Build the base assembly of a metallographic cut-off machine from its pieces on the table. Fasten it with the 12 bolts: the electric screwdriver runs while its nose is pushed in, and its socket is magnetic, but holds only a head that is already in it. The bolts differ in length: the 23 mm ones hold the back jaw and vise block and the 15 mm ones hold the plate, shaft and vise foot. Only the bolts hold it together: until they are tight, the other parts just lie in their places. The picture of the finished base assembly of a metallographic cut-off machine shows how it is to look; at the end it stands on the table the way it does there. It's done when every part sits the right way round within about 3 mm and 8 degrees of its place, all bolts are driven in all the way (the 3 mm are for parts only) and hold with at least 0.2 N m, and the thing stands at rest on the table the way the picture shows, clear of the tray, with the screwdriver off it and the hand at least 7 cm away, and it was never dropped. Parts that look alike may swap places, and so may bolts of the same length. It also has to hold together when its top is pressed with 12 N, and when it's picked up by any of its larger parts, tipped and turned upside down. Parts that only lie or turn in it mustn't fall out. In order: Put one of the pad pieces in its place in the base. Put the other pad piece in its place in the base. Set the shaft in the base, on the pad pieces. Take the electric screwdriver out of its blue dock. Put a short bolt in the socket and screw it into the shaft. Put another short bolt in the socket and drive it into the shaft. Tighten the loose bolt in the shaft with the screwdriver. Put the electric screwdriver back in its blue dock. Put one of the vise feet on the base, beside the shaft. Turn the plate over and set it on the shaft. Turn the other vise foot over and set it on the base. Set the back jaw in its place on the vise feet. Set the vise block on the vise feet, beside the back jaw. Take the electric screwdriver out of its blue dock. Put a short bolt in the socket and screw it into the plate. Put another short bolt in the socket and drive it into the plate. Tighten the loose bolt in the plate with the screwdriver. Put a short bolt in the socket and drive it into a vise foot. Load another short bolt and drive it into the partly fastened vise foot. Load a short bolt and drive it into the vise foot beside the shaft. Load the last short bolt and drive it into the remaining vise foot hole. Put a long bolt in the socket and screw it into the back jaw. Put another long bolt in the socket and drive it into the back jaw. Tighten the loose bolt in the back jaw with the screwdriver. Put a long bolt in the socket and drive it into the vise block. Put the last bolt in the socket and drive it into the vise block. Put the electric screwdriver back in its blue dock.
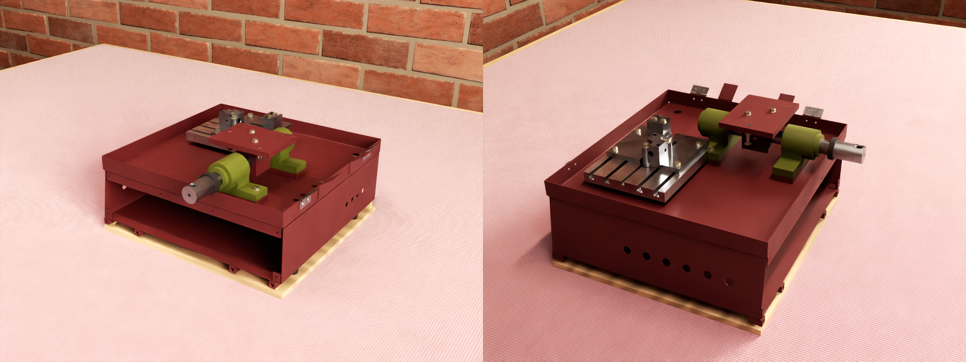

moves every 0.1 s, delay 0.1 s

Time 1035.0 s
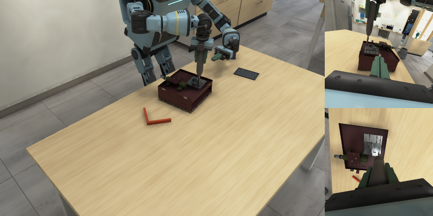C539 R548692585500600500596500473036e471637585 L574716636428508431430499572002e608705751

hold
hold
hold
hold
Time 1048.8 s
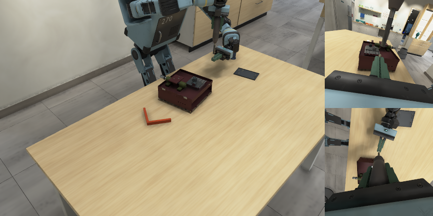C539 R575667636500600500596500473036e506621603 L575716636428508431430499572002e608705751

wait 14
R500500500
R500503500
R500506500
R500507500
R500507500
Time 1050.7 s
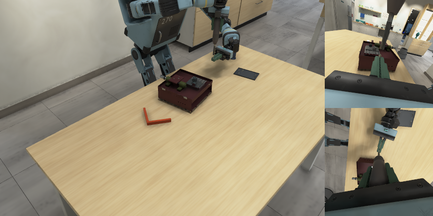C539 R575669636500600500596500473036e506622603 L575716636428508431430499572002e608705751

R499506501
R499505501 L500499500
R500503501
R500503500e499499500
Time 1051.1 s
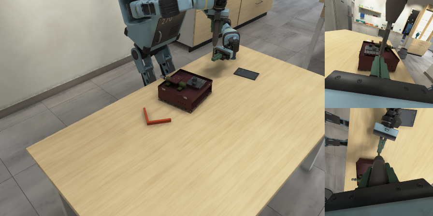C539 R575672636500600500596500473036e506624602 L575716636428508431430499572002e608705751

R500504500
R500505500
R499508501
R500507501
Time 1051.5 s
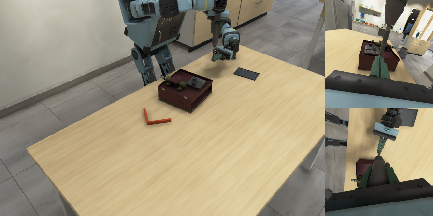C539 R575674636500600500596500473036e506624602 L575717636429509431430499572002e608705751

hold
hold
R499503500
hold
